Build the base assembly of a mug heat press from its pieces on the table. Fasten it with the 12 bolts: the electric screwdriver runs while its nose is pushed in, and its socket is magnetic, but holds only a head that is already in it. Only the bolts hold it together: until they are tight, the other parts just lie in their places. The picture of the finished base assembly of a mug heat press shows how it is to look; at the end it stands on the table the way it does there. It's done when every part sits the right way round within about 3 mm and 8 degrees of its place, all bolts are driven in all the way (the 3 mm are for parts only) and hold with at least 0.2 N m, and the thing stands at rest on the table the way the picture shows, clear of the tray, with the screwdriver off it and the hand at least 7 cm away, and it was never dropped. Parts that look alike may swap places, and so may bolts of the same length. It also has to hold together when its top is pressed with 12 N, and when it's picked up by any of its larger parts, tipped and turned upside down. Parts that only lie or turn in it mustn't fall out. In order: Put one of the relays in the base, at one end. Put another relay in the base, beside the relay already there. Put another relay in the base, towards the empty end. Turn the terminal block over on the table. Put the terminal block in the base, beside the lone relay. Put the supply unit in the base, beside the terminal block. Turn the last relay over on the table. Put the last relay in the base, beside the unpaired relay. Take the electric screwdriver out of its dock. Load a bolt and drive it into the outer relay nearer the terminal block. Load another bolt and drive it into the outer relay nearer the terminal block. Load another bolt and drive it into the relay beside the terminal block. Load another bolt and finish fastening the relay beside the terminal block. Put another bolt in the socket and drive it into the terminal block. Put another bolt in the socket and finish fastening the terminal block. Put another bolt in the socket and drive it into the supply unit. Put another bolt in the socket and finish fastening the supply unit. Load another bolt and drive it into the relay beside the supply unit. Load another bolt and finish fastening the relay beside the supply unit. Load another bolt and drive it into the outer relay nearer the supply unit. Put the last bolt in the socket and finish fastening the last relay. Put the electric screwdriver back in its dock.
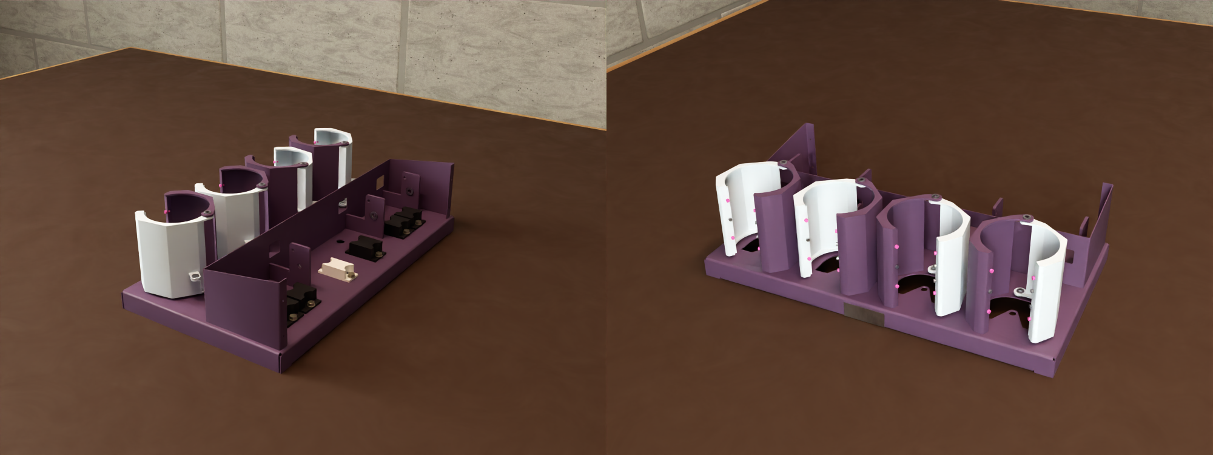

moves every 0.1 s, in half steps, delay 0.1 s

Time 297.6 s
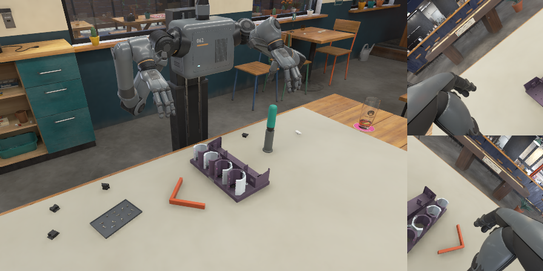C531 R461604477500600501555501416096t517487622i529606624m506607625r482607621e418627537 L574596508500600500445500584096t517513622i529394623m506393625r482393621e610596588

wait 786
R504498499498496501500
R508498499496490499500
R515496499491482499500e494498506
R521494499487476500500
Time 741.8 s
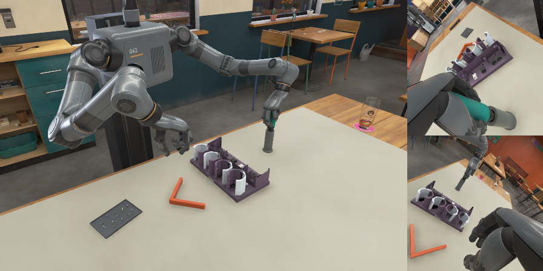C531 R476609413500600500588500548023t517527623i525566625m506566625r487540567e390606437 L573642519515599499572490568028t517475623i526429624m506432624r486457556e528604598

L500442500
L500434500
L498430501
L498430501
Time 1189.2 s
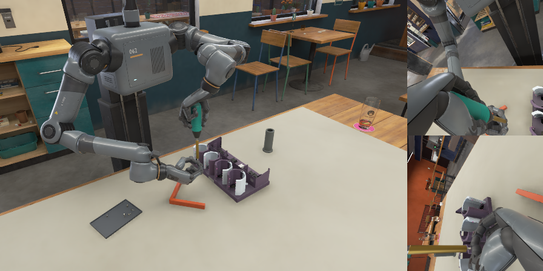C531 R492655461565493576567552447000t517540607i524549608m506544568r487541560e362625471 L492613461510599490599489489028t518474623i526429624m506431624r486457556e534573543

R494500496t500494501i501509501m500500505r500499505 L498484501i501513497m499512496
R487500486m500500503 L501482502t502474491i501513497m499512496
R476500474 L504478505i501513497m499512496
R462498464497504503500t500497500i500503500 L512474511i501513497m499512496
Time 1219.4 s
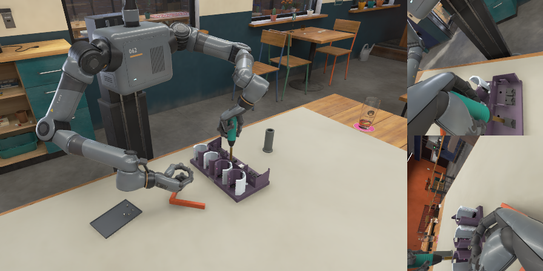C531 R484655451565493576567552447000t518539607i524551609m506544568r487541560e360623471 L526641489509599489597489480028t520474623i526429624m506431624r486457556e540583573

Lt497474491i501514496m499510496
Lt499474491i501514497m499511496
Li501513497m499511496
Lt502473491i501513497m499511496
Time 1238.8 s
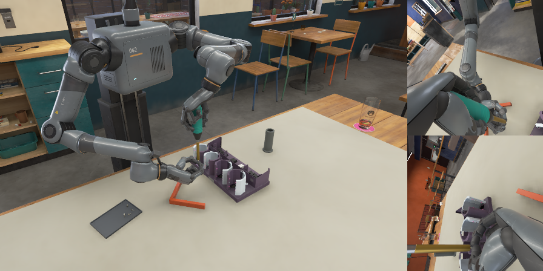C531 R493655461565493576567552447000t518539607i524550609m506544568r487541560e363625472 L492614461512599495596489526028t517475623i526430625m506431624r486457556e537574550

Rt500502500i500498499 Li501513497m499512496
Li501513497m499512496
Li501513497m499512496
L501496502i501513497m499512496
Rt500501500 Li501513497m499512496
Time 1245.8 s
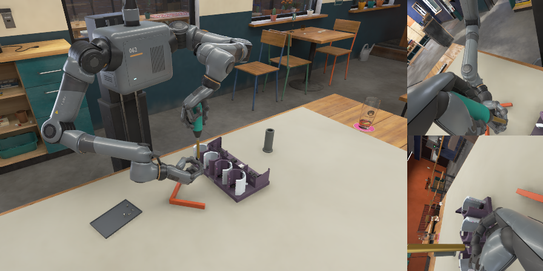C531 R493655461565493576567552447000t517540606i524551609m506544569r487541562e363625472 L492612461513599495596489526028t517475623i526430624m506431624r486457556e537573550

R487500488t500495500i501506500 L501482502i501513497m499512496
R477500476t500491501i501509500 L503480503500502500500i501513497m499512496
R462498463495500504500 L512476511500506500500i501513497m499512496
R449494450488502508500t500494500 L524470521500508500500i501513497m499512496
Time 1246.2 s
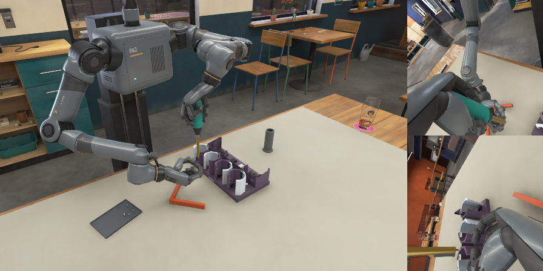C531 R490655458565493576567552447002t517533607i525560609m506543575r487540566e362624472 L492609461513599495596489526028t517475623i526430624m506431624r486457556e537572550

R435492448481504517500 L542470534500512500500i501513497m499512496
R428492451471504525500 L557474548500516500500i501513497m499512496e517486543
R422494457462506532500 L569488559500518500500i501513497m499512496
R419498461456508537500 L577502562500520500500i501513497m499512496
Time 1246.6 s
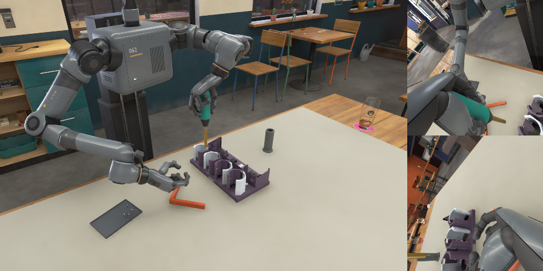C531 R477655447566512574559552438011t517527607i526565609m506543575r487540566e351615467 L501604468512599494598489517028t517475623i526430624m506431624r486457556e540569556

R419502463454508539500 L577520564500522500500i501513497m499512496
R420508464454508539500 L575534563502520499500i501513497m499512496e506508555
R420514464455508541500 L571548558502520499500i501513497m499512496
R421518462454508544500 L565560552502520499500i501513497m499512496
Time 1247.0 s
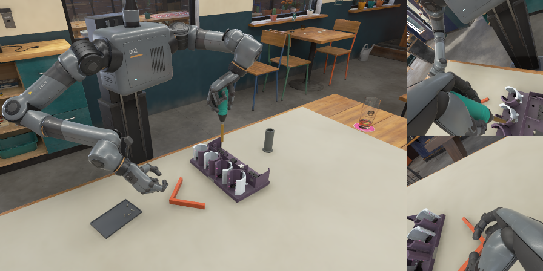C531 R459657438561554559541542419011t517527607i526565609m506543575r487540566e338601468 L517608481511599492599489502028t517475623i526430624m506431624r486457556e543571569

R423522461454510544500 L551572544502520499500i501513497m499512496
R425524462456510543500 L542576534500520500500i501513497m499512496
R426532464456508545500 L528572524500516500500i501513497m499512496e498520511
R429538467456508545500 L516558516502512499500i501513497m499512496
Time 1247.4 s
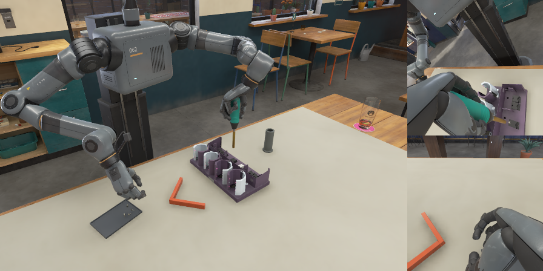C531 R441662429541586531525523406011t517527607i526565609m506543575r487540566e334600476 L529623491509599490599489487028t517475623i526430624m506431624r486457556e542576576

R438542473461508541500 L509536507501508497500i501513497m499512496
R450542479468508535500e511524513 L503520503i501513497m499512496
R468536486476506528500 L501508502500502500500i501513497m499512496
R482526491483504519500 Li501513497m499512496
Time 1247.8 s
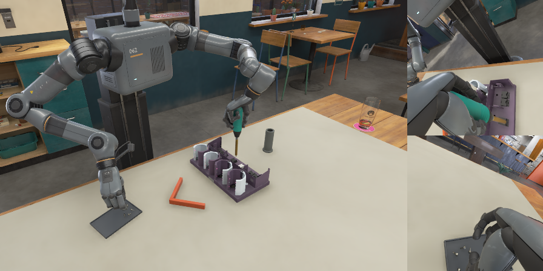C531 R427671422513599503515501401011t517527607i526565609m506543575r487540566e335604480 L532633493509599490597489481028t517475623i526430624m506431624r486457556e542579576

R492514496491502510500 Li501513497m499512496
R496506501 Li501513497m499512496
Li501513497m499512496
Li501513497m499512496
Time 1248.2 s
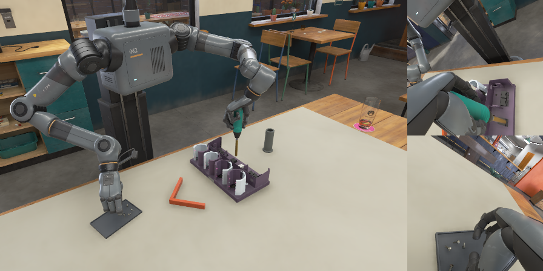C531 R424675420505600495514494401011t517527607i526565609m506543575r487540566e336607481 L532633493509599490597489480028t517475623i526430624m506431624r486457556e542579576

Li501513497m499512496
Li501513497m499512496
Li501513497m499512496
Li501513497m499512496
Li501513497m499512496
Li501513497m499512496
Li501513497m499512496
Li501513497m499512496
Li501513497m499512496
Li501513497m499512496
Li501513497m499512496
Li501513497m499512496
Li501513497m499512496
Li501513497m499512496
Li501513497m499512496
Li501513497m499512496
Li501513497m499512496
Li501513497m499512496
Li501513497m499512496
Li501513497m499512496
Li501513497m499512496
Li501513497m499512496
Li501513497m499512496
Li501513497m499512496
Li501513497m499512496
Li501513497m499512496
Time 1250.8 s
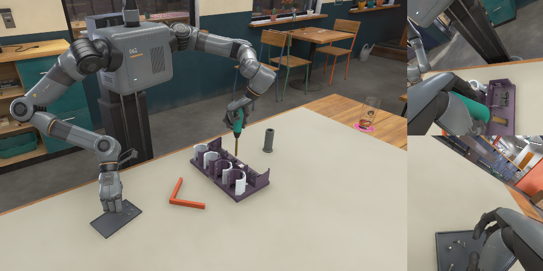C531 R424675420505600495514494401011t517527607i526565609m506543575r487540566e336607481 L532633493509599490597489480028t517475623i526430624m506431624r486457556e542579576

Li501513497m499512496
Li501513497m499512496
Li501513497m499512496
Li501513497m499512496
Li501513497m499512496
Li501513497m499512496
Li501513497m499512496
Li501513497m499512496
Li501513497m499512496
Li501513497m499512496
Li501513497m499512496
Li501513497m499512496
Li501513497m499512496
Li501513497m499512496
Li501513497m499512496
Li501513497m499512496
Li501513497m499512496
Li501513497m499512496
Li501513497m499512496
Li501513497m499512496
Li501513497m499512496
Li501513497m499512495
Li501513497m499512495
Li501513497m499512496
Li501513497m499512496
Li501513497m499512496
Li501513497m499512496
Li501513497m499512496
Li501513497m499512496
Li501513497m499512496
Li501513497m499512496
Li501513497m499512496
Li501513497m499512496
Li501513497m499512495
Li501513497m499512495
Li501513497m499512496
Li501513497m499512496
Li501513497m499512496
Li501513497m499512496
Li501513497m499512496
Li501513497m499512496
Li501513497m499512496
Li501513497m499512496
Li501513497m499512496
Li501513497m499512495
Li501513497m499512495
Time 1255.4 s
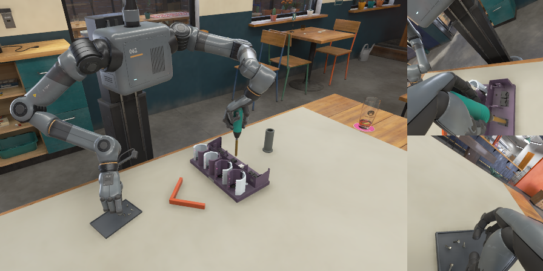C531 R424675420505600495514494401011t517527607i526565609m506543575r487540566e336607481 L532633493509599490597489480028t517475623i526430624m506431624r486457556e542579576

Li501513497m499512496
Li501513497m499512496
Li501513497m499512496
Li501513497m499512496
Li501513497m499512496
Li501513497m499512496
Li501513497m499512496
Li501513497m499512496
Li501513497m499512496
Li501513497m499512495
Li501513497m499512495
Li501513497m499512496
Li501513497m499512496
Li501513497m499512496
Li501513497m499512496
Li501513497m499512496
Li501513497m499512496
Li501513497m499512496
Li501513497m499512496
Li501513497m499512496
Li501513497m499512495
Li501513497m499512495
Li501513497m499512496
Li501513497m499512496
Li501513497m499512496
Li501513497m499512496
Li501513497m499512496
Li501513497m499512496
Li501513497m499512496
Li501513497m499512496
Li501513497m499512496
Li501513497m499512495
Li501513497m499512495
Li501513497m499512496
Li501513497m499512496
Li501513497m499512496
Li501513497m499512496
Li501513497m499512496
Li501513497m499512496
Li501513497m499512496
Li501513497m499512496
Li501513497m499512496
Li501513497m499512496
Li501513497m499512495
Li501513497m499512495
Li501513497m499512496
Li501513497m499512496
Li501513497m499512496
Li501513497m499512496
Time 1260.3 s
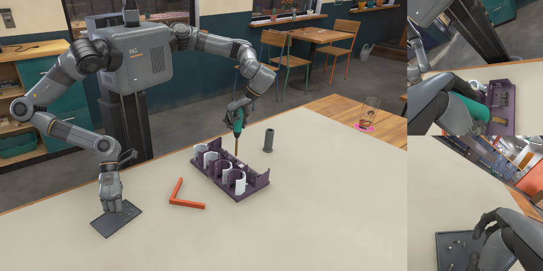C531 R424675420505600495514494401011t517527607i526565609m506543575r487540566e336607481 L532633493509599490597489480028t517475623i526430624m506431624r486457556e542579576

Li501513497m499512496
Li501513497m499512496
Li501513497m499512496
Li501513497m499512496
Li501513497m499512496
Li501513497m499512496
Li501513497m499512495
Li501513497m499512495
Li501513497m499512496
Li501513497m499512496
Li501513497m499512496
Li501513497m499512496
Li501513497m499512496
Li501513497m499512496
Li501513497m499512496
Li501513497m499512496
Li501513497m499512496
Li501513497m499512496
Li501513497m499512496
Li501513497m499512495
Li501513497m499512495
Li501513497m499512496
Li501513497m499512496
Li501513497m499512496
Li501513497m499512496
Li501513497m499512496
Li501513497m499512496
Li501513497m499512496
Li501513497m499512496
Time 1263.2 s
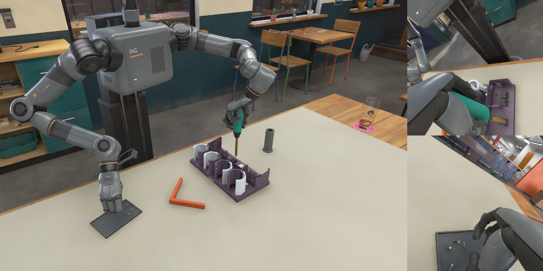C531 R424675420505600495514494401011t517527607i526565609m506543575r487540566e336607481 L532633493509599490597489480028t517475623i526430624m506431624r486457556e542579576

Li501513497m499512496
Li501513497m499512496
Li501513497m499512496
Li501513497m499512496
Li501513497m499512495
R503504501 L498500501i501513497m499512495
R505508502 L500502500i501513497m499512496
R508514504 L500506500i501513497m499512496
R510518505 L500510500i501513497m499512496
R508518504 L498512501i501513497m499512496
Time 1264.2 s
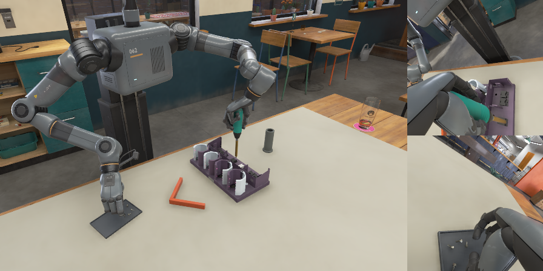C531 R425677421505600495514494401011t517527607i526565609m506543575r487540566e338609481 L532635493509599490597489480028t517475623i526430624m506431624r486457556e541580576

R503516501 L497510499i501513497m499512496
R499510504 L497506499i501513497m499512496
R496506508 Li501513497m499512496
R495502510 L500498500i501513497m499512496
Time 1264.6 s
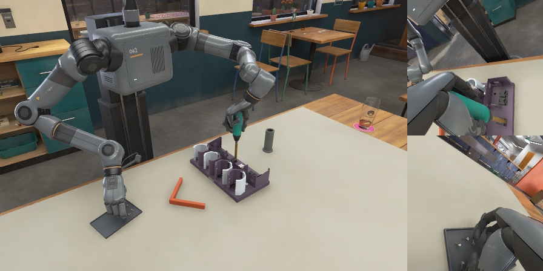C531 R426680421504600495514494401011t517527607i526565609m506543575r487540566e339611481 L532637493509599490597489480028t517475623i526430624m506431624r486457556e541581576

R495500510 L502500499i501513497m499512496
R498500511 L503500501i501513497m499512496
R498500511 L502500506t503474492i501513497m499512496
R495500510e494494500 L499498504i501513497m499512495
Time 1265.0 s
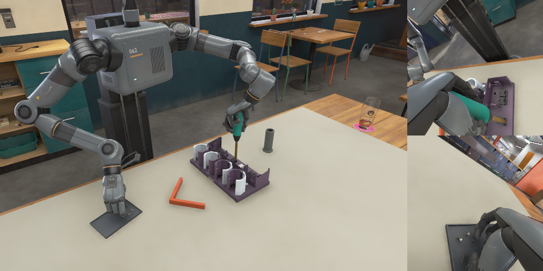C531 R425680423505600495514494401011t517527607i526565609m506543575r487540566e338610483 L532637493509599490597489480028t517474623i526430624m506431624r486457556e541581576

R495500510 L496498499i501513497m499512495
R495496510 L497498497i501513497m499512496
R496492508 L503498497i501513497m499512496
R495486504 L503496501i501513497m499512496
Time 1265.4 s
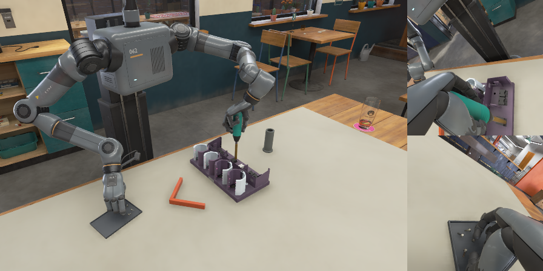C531 R425680426505600495514494401011t517527607i526565609m506543575r487540566e337609483 L532638493509599490597489480028t517475624i526430624m506431624r486457556e541581576

R494478500 L499496504i501513496m499512495
R492474496 L497498503i501513496m499512495
R492480494 L495498498i501513496m499512495
R494488496 L499498496i501513497m499512495
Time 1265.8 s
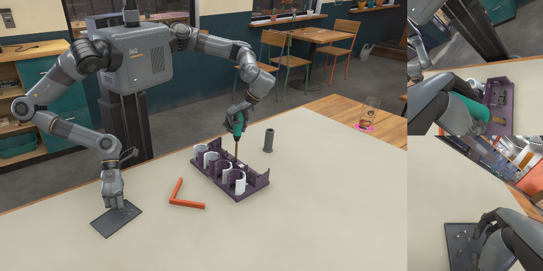C531 R423676426505600495514494401011t517527607i526565609m506543575r487540566e335607484 L532638493509599490597489480028t517475624i526430624m506431624r486457556e541581576

L504498499t503474491i501513497m499512495
L503498503i501513497m499512495
R500498500 L499496504i501513497m499512496
L497498503i501513497m499512496
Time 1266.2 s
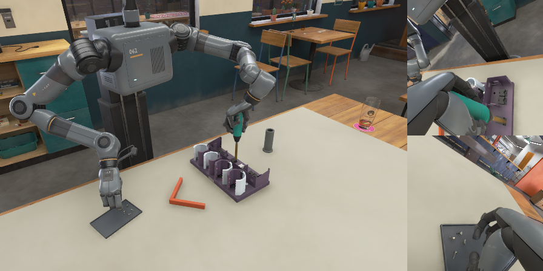C531 R423674425505600495514494401011t517527607i526565609m506543575r487540566e335606484 L532638493509599490597489480028t517474623i526430624m506431624r486457556e541581576

L498502501i501513497m499512496
Li501513497m499512496
Li501513497m499512496
Li501513497m499512496
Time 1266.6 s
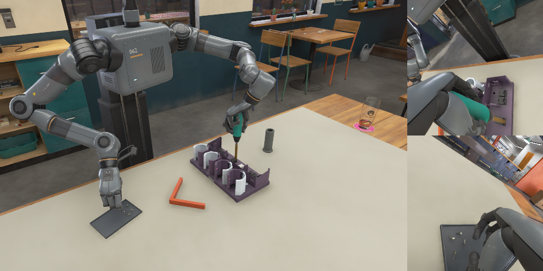C531 R423674425505600495514494401011t517527607i526565609m506543575r487540566e335606484 L532638493509599490597489480028t517474623i526429624m506431624r486457556e541582576

Li501513497m499512496
Li501513497m499512496
Li501513497m499512496
Li501513497m499513496
Li501513497m499513496
Li501513497m499512496
Li501513497m499512495
Li501513497m499512495
Li501513497m499512495
Li501513497m499512496
Li501513497m499512496
Li501513497m499512496
Li501513497m499512496
Li501513497m499512496
Li501513497m499512496
Li501513497m499512495
Li501513497m499512495
Li501513497m499512496
Li501513497m499512496
Li501513497m499512496
Li501513497m499512496
Li501513497m499512496
Li501513497m499512496
Li501513497m499512496
Li501513497m499512496
Li501513497m499512495
Li501513497m499512495
Li501513497m499512496
Li501513497m499512496
Li501513497m499512496
Li501513497m499512496
Li501513497m499512496
Li501513497m499512496
Li501513497m499512496
Li501513497m499512496
Li501513497m499512495
Li501513497m499512495
Li501513497m499512496
Li501513497m499512496
Li501513497m499512496
Li501513497m499512496
Li501513497m499512496
Li501513497m499512496
Li501513497m499512496
Li501513497m499512495
Li501513497m499512495
Li501513497m499512496
Li501513497m499512496
Li501513497m499512496
Li501513497m499512496
Li501513497m499512496
Li501513497m499512496
Li501513497m499512496
Li501513497m499512495
Li501513497m499512495
Li501513497m499512496
Li501513497m499512496
Li501513497m499512496
Li501513497m499512496
Li501513497m499512496
Li501513497m499512496
Li501513497m499512496
Li501513497m499512495
Li501513497m499512495
Li501513497m499512496
Li501513497m499512496
Li501513497m499512496
Li501513497m499512496
Li501513497m499512496
Li501513497m499512496
Lt502474491i501513497m499512495
Li501513497m499512495
Li501513497m499512496
R498498501500498500500 Li501513497m499512496
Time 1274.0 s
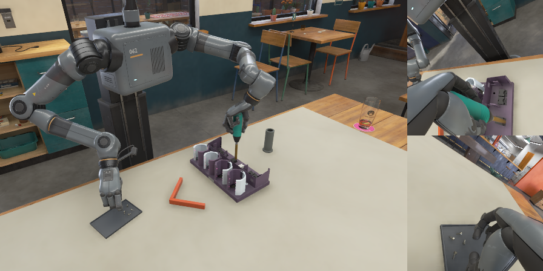C531 R423674425505600495514494401011t517527607i526565609m506543575r487540566e335606484 L532638493509599490597489480028t517474623i526430624m506431624r486457556e541582576

R498492501500490500500 Li501513497m499512496
R500484500500480500500 Li501513497m499512496
R500474500500470500500e476446474 Li501513497m499512496
R499466498500458500500 Li501513497m499512496
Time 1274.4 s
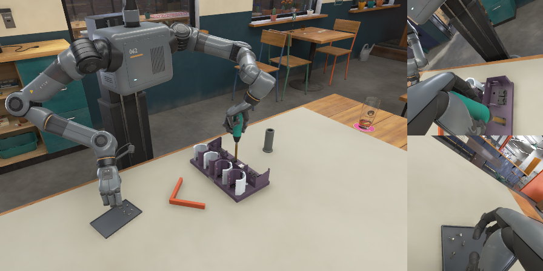C531 R423672425505600495524494403011t517527607i526565609m506543575r487540566e333603482 L532638493509599490597489480028t517474623i526430624m506430624r486457556e541582576

R499456498500448500500 Li501513497m499513495
R499448498500440500500 Li501513497m499513495
R501442497500438500500 Li501513497m499512496
R502446495500442500500 Li501513497m499512496
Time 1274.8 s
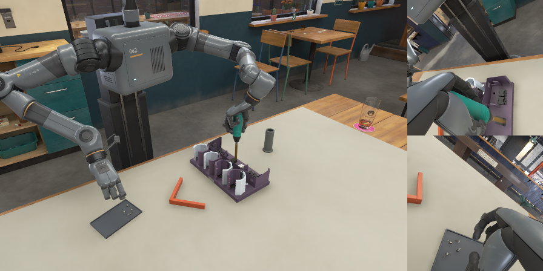C531 R423662425506600497561494421011t517527607i526565609m506543575r487540566e327583474 L532638493509599490597489480028t517474623i526430624m506431624r486457556e541582576

R504454494502454499500 Li501513497m499512496
R506462494502464499500e515424469 Li501513497m499512495
R508464493500468500500e506464492 Li501513497m499512495
R507470489500466500500e502488499 L498498501i501513497m499512496
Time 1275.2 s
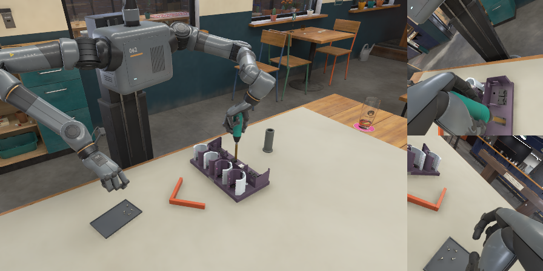C531 R424651423506600500585494448011t517527607i526565609m506543575r487540566e328560465 L532638493509599490597489480028t517474623i526430624m506430624r486457556e541581576

R509478488500462500500e509488488 Li501513497m499512496
R512482487500458500500e518478473 Li501513497m499512496
R516500484500458500500e533474455 Li501513497m499512496
R519524481500456500500e547480439 Li501513497m499512496
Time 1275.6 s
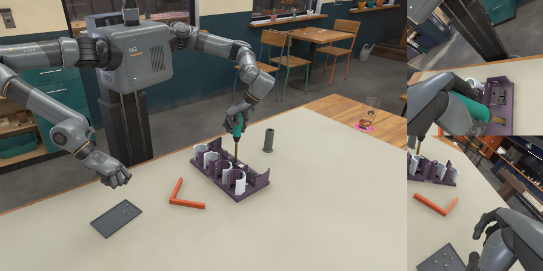C531 R427647421507600502596494472011t517527607i526565609m506543575r487540566e330557463 L532638493509599490597489480028t517474623i526430624m506430624r486457556e541581576

R517542481501458502500e549506441 Li501513497m499512496
R514550487500466500500e539528453 Lt503474491i501513497m499512495e502498499
R507558489500474500500e520560472 Li501513497m499512496
R506564492500478500500e507590489 Li501513497m499512496e500494500
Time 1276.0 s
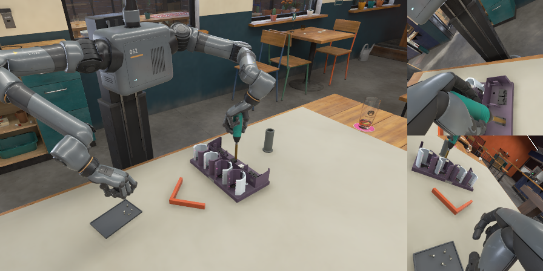C531 R430657417506600503600494499011t517527607i526565609m506543575r487540566e339558451 L532638493509599490597489480028t517474623i526430624m506430624r486457556e541582576

R505570496500480500500 Li501513497m499512496
R507568502500484500500 Li501513497m499512496
R504554501500492500500 Li501513497m499512496
R502530499499496498500 Li501513497m499512496
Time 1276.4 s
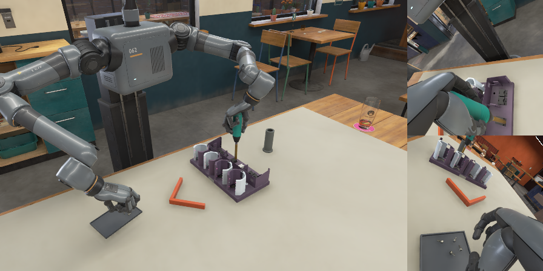C531 R431672416505600505599495513011t517527607i526565609m506543575r487540566e341577449 L532638493509599490597489480028t517474623i526430624m506430624r486457556e541581576

Li501513497m499512496
R498502501 Li501513497m499512496
Li501513497m499512496
Li501513497m499512496
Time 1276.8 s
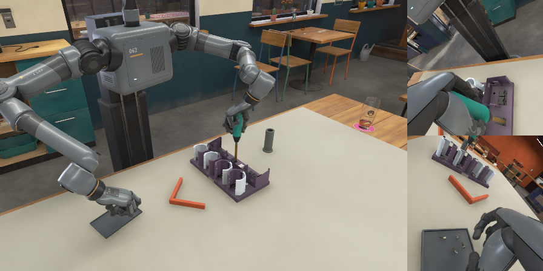C531 R431675416506600504599494514011t517527607i526565609m506543575r487540566e342581450 L532638493509599490597489480028t517474623i526430624m506430624r486457556e541581576

Li501513497m499512496
Li501513497m499512496
Li501513497m499512496
Li501513497m499512496
Li501513497m499512496
Li501513497m499512496
Li501513497m499512496
Li501513497m499512496
Li501513497m499512496
Li501513497m499512496
Lt504474492i501513497m499512496
Li501513497m499512496
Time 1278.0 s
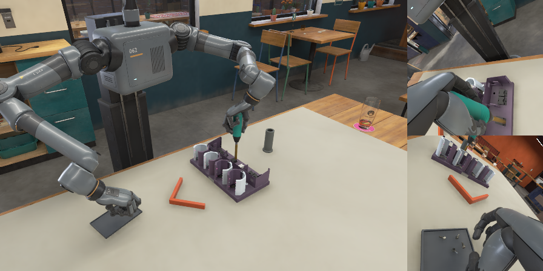C531 R431675416506600504599494514011t517527607i526565609m506543575r487540566e342581450 L532638493509599490597489480028t517474623i526430624m506430624r486457556e541581576

Lt504474491i501513497m499512495
Lt503474491i501513497m499512495
Li501513497m499512496
Li501513497m499512496
Li501513497m499512496
Li501513497m499512496
Li501513497m499512496
Li501513497m499512496
R499502503 Li501513497m499512496
R498508505 Li501513497m499512496
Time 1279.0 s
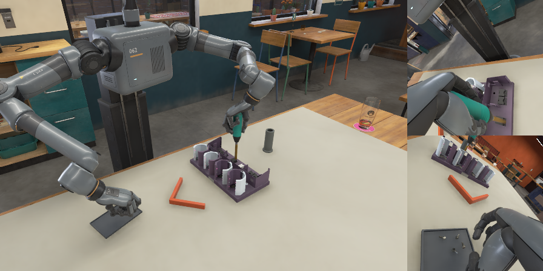C531 R431675416506600504599494514011t517527607i526565609m506543575r487540566e342581450 L532638493509599490597489480028t517474623i526430624m506431624r486457556e541581576

R497516510 Li501513497m499512496
R495520510 Li501513497m499512496
R494518508 Li501513497m499512496
R495514504 Lt502474491i501513497m499512495
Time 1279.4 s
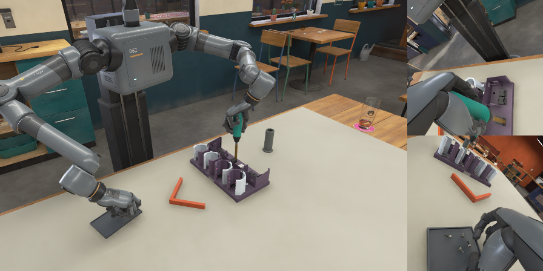C531 R430678418506600504599494514011t517527607i526565609m506543575r487540566e342583450 L532638493509599490597489480028t517474623i526430624m506431624r486457556e541581576

R496510499 Li501513497m499512495
R493504498 Li501513497m499512496
R490500497 Li501513497m499512496
R488500496 Li501513497m499512496
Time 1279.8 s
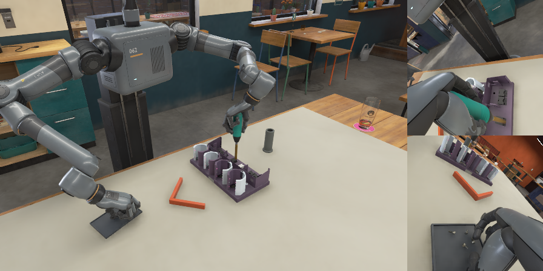C531 R429680418506600504599494514011t517527607i526565609m506543575r487540566e342584451 L532638493509599490597489480028t517474623i526430624m506431624r486457556e541581576

R489500498 Li501513497m499512496
R489500500 Li501513497m499512496
R490500497 Li501513497m499512495
R490500495 Li501513497m499512495
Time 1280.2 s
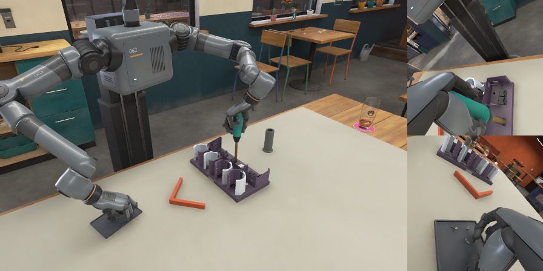C531 R427680417505600504599494514011t517527607i526565609m506543575r487540566e341584452 L532638493509599490597489480028t517474623i526430624m506431624r486457556e541581576

R490496497 Li501513497m499512496
R491494499 Li501513497m499512496
R495486498 Li501513497m499512496
R500476494 Li501513497m499512496
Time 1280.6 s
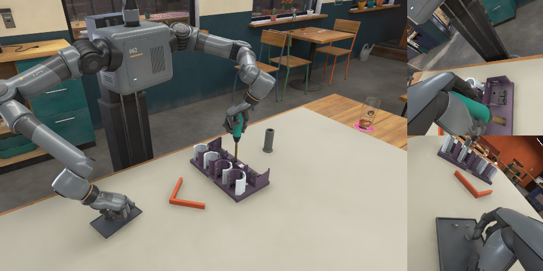C531 R425679416506600504599494514011t517527607i526565609m506543575r487540566e340583452 L532638493509599490597489480028t517474623i526430624m506431624r486457556e541581576

R504474492e501478491 Li501513497m499512496
R506478494 Li501513497m499512496
R504486494 Li501513497m499512495
Li501513497m499512495
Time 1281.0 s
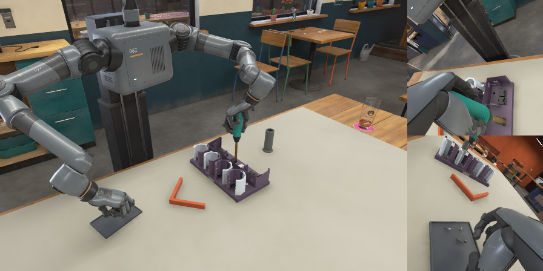C531 R426674415505600504599494514011t517527607i526565609m506543575r487540566e340579451 L532638493509599490597489480028t517474623i526430624m506431624r486457556e541581576

Li501513497m499512496
Li501513497m499512496
Li501513497m499512496
Li501513497m499512496
Li501513497m499512496
Li501513497m499512496
Li501513497m499512496
Li501513497m499512496
Li501513497m499512495
Li501513497m499512495
Li501513497m499512496
Li501513497m499512496
Li501513497m499512496
Li501513497m499512496
Li501513497m499512496
Li501513497m499512496
Li501513497m499512496
Li501513497m499512496
Li501513497m499512496
Li501513497m499512495
Li501513497m499512495
Li501513497m499512496
Li501513497m499512496
Li501513497m499512496
Li501513497m499512496
Li501513497m499512496
Li501513497m499512496
Li501513497m499512496
Li501513497m499512496
Li501513497m499512496
Li501513497m499512496
Li501513497m499512495
Li501513497m499512495
Li501513497m499512496
Li501513497m499512496
Li501513497m499512496
Li501513497m499512496
Li501513497m499512496
Li501513497m499512496
Li501513497m499512496
Li501513497m499512496
Li501513497m499512496
Li501513497m499512496
Li501513497m499512496
Li501513497m499512496
Li501513497m499512496
Li501513497m499512496
Li501513497m499512496
Li501513497m499512496
Li501513497m499512496
Li501513497m499512496
Li501513497m499512496
Li501513497m499512496
Li501513497m499512496
Li501513497m499512496
Rt500503500i500497500 Li501513497m499512496
R501500504505502502500t500501500i500499500 Li501513497m499512496
R505500507511504502500t500503499i500498499m500500497r500500498 Li501513497m499512496
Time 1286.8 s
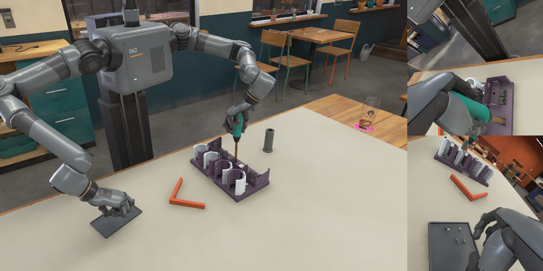C531 R426674415506600504599494514010t517528607i526565609m506543575r487540566e340579451 L532638493509599490597489480028t517474623i526430624m506431624r486457556e541581576

R507502508517506505500t500502499i500498499r500500497 Li501513497m499512496
R508504510521506505500m500500497r500500497 Li501513497m499512496
R508506510523508505500m500500497r500500497 Li501513497m499512496
R507506508523508505500t500501500m500500497r500500497 Li501513497m499512496
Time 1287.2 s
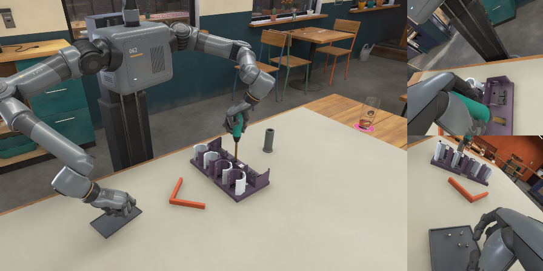C531 R427675417503599516599496509006t518531607i525562608m506544572r487540564e342581450 L532638493509599490597489480028t517474623i526430624m506431624r486457556e541581576

R505506507518506504500t500501500i500499500m500500497r500501498 Li501513497m499512496
R504504505513504502500t500501500m500500498r500501498 Li501513497m499512496
Rt500501500i500499500 Li501513497m499512496
R501500502t500502500i500499500m500500499 Li501513497m499512496
